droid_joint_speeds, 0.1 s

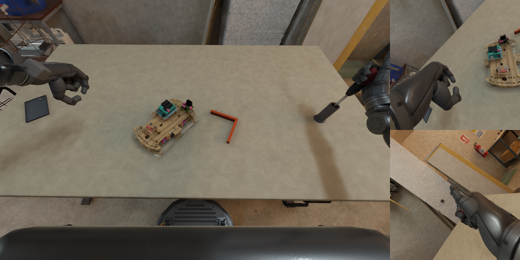R joints 6 68 -8 80 57 17 100, 562 -551 260, 82 57 10, 56 -82 11, 0, tips 66 95 79, 21 33 71, 5 28 62, -11 27 62, -30 56 80. L joints 74 85 -57 126 77 -70 33, 408 331 258, 0 0 -100, -98 18 0, 4, tips 18 -33 107, 18 -61 108, 6 -44 74, -10 -40 66, -21 -39 59. Torso joints 273. Base. Head 0 55. Camera 90 -1 588, 53 0 -85, 0 -100 0

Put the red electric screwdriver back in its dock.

[0.19, -0.08, -0.31, -0.23, -0.15, 0.20, 0.12, 1.00, 0.000, 0.000, 0.000, 0.000, 0.000, 0.000, 0.000, 0.000, 0.000, 0.000, 0.000, 0.000, 0.000, 0.000, 0.000, 0.00, 0.00, 0.00, 0.00, 0.00, 0.00, 0.00, 0.96, 0.000, 0.000, 0.000, 0.000, 0.000, 0.000, 0.000, 0.000, 0.000, 0.000, 0.000, 0.000, 0.000, 0.000, 0.000, 0.000, 0.000, 0.000, 0.00, 0.00, 0.00]
